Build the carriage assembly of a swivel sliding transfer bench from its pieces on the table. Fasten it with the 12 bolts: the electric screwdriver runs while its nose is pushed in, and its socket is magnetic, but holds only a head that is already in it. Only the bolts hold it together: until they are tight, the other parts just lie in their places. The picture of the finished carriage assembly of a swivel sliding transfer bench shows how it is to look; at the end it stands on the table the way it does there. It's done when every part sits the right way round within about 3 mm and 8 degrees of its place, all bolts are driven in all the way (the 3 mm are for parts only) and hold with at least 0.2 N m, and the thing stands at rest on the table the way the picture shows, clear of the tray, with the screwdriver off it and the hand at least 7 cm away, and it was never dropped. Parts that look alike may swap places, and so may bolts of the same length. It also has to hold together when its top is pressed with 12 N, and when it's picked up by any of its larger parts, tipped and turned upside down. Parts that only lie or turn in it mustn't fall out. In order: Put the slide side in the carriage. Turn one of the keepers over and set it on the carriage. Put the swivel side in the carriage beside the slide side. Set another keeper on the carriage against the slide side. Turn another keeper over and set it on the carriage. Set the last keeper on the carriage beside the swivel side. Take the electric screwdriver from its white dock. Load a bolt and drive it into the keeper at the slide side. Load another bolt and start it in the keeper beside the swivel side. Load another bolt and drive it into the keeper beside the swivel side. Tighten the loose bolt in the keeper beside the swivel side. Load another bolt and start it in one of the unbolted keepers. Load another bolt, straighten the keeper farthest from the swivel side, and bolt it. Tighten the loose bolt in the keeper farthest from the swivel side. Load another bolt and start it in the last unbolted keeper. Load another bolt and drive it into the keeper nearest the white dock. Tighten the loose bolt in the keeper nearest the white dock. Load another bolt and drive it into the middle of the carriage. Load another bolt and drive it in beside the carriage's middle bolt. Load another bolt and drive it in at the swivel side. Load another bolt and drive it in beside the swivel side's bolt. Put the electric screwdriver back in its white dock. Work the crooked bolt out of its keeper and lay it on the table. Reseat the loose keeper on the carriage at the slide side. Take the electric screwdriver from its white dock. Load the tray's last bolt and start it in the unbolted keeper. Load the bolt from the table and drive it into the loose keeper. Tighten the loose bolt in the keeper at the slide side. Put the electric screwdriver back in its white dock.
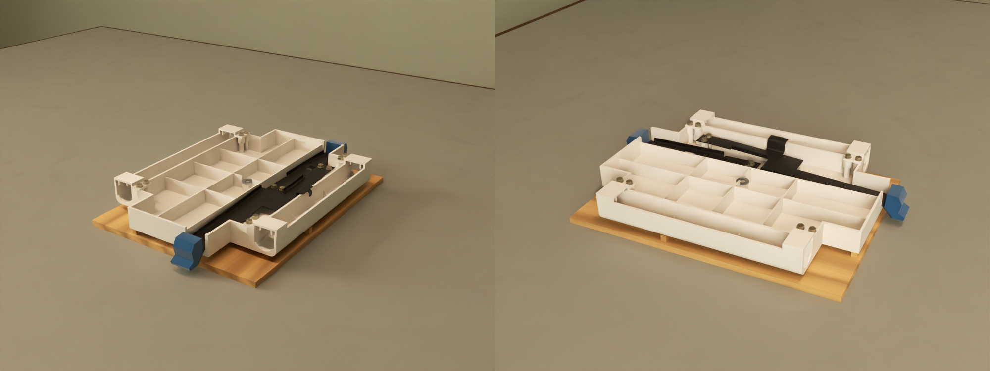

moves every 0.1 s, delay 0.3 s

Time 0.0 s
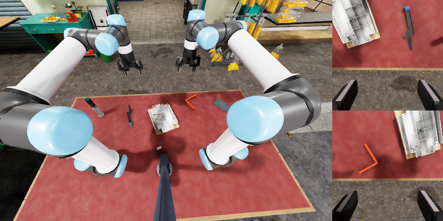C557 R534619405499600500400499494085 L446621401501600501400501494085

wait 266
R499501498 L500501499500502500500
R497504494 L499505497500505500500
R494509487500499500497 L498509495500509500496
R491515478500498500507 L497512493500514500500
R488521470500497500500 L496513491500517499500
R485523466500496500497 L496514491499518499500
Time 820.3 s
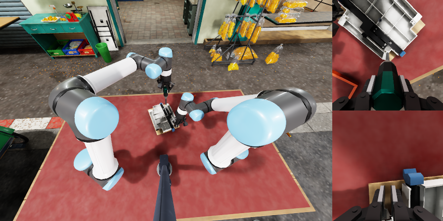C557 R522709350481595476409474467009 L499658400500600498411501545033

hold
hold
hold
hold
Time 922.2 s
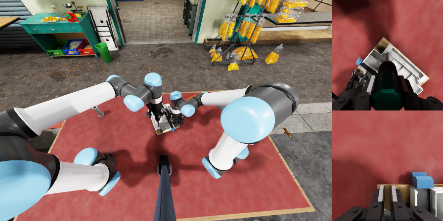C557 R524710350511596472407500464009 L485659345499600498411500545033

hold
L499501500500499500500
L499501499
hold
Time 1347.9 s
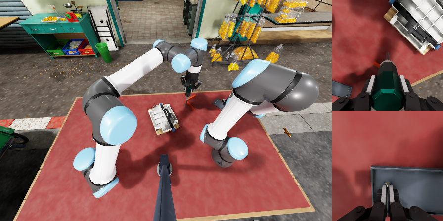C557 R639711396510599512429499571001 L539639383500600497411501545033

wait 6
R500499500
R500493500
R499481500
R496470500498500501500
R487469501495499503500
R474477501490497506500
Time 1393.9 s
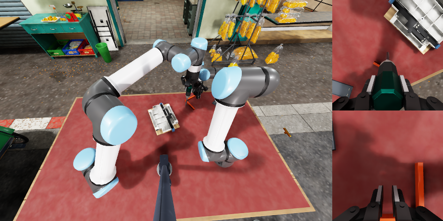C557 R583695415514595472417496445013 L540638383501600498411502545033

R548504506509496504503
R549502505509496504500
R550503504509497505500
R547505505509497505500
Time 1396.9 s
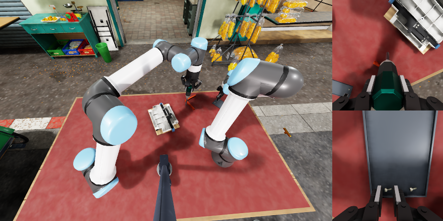C557 R627708420501600500424501435016 L540638383501600498411501545033

R499506501
R500505500
R501504500
R501503500
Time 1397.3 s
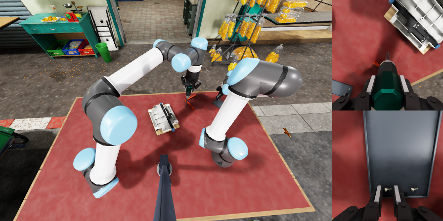C557 R626710420500600501425501434016 L540638383501600498411501545033

R500503500
hold
hold
hold
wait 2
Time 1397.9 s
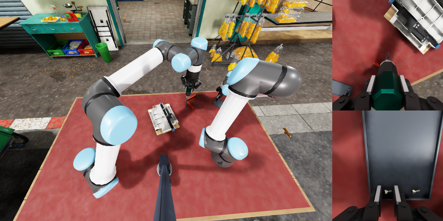C557 R627711420500600501425501434016 L540638383501600498411501545033

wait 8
R500503500500500500493
hold
hold
hold
hold
hold
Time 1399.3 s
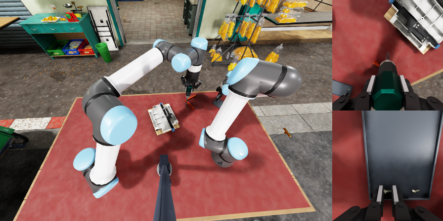C557 R626711420500600501425501434012 L540638383501600498411501545033

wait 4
R500501500
R500497500
R500494499500503500500
R502494498500509500500
R503497497500514500500
R503499496500516500500
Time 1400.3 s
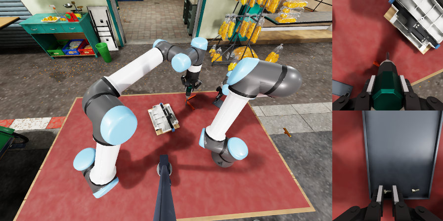C557 R626710420500600501424501435012 L540638383501600498411501545033

R503499496500516500500
R503499496500517500500
R503501497500515500500
R502503498500511500500
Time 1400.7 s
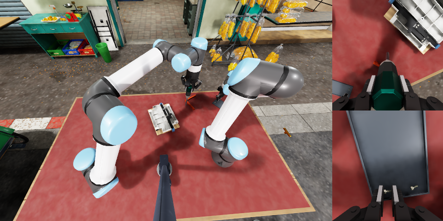C557 R628709419500600500411501454012 L540638383501600498411502545033

R501504499500507500500
R501505499
R501504499500501500505
R500502500
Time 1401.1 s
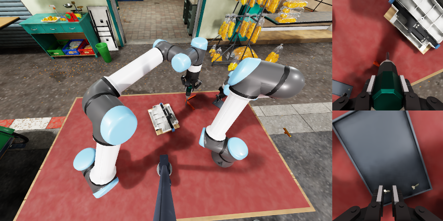C557 R629710418500600500404501471012 L540638383501600498411501545033

hold
hold
R500498500500499500500
R500493500
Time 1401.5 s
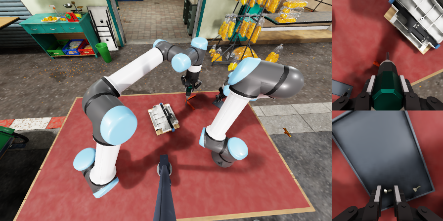C557 R629711418500600500404500472017 L540638383501600498411501545033

R500491500500496500500
R500494500501489501500
R499498499501484502503
R499500500500482502500
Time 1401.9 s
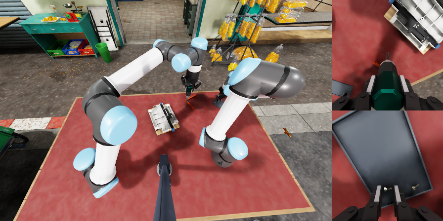C557 R629708418500600501406500466017 L540638383501600498411501545033

R499500500500482501494
R499500500501482502500
R499499500501482502500
R499500500501483502500
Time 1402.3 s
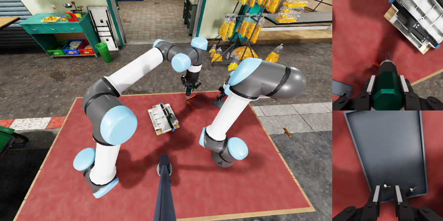C557 R628708417498600501416499445013 L540638383501600498411501545033

R499500500501483502500
R500500499501482502500
R500499500501483501500
R499500500500483501503
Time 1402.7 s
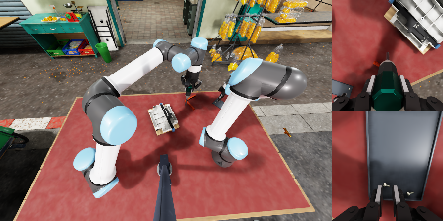C557 R628708417494600502437498422015 L540638383501600498411501545033

R499500499500483502497
R499500499501483502500
R499500500501483502497
R499500500501482502500
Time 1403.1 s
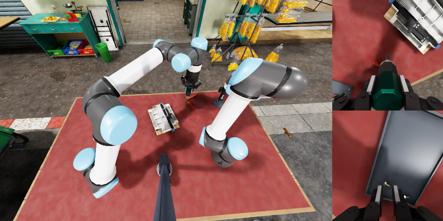C557 R628708417492600501457497410013 L540638383501600498411501545033

R499500500501482502500
R499499500501483502500
R499500500500483502500
R499500500500482502500
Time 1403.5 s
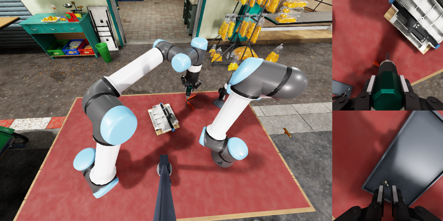C557 R627708417488599500486498401010 L540638383501600498411501545033

R499500499501482502503
R499500499501483501503
R499500499500485501495
R499500500500487501500
